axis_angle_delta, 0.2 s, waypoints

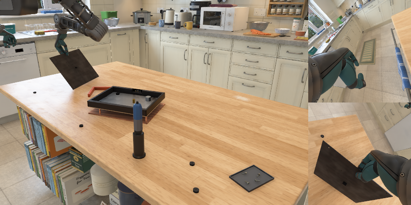R 358 -117 184, -5 -51 -86, 10 85 -51, 0, tips 17 43 123, 21 55 125, 4 56 125, -13 54 122. L 428 331 204, 3 -1 -100, -100 6 -3, 16, tips 17 -25 107, 17 -68 107, 6 -43 74, -10 -41 66. Base. Camera -1201 -936 521, 91 14 -38, 15 -99 -1

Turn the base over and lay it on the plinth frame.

right position: -0.5 -3.3 1.8; rotation: 0.99 -0.06 -0.09 7.3; thumb: 0.2 1.0 -0.4; index: 0.0 -0.8 -0.3; middle: 0.0 -0.2 -0.1; ring: 0.1 -0.3 -0.1
left position: 0.0 -0.1 0.0; rotation: 0.95 -0.29 0.13 0.1; gripper: 1.6; thumb: 0.0 0.0 0.0; index: 0.0 0.0 0.0; middle: 0.0 0.0 -0.1; ring: 0.0 0.0 0.0
base: 0.0 0.0 -0.1
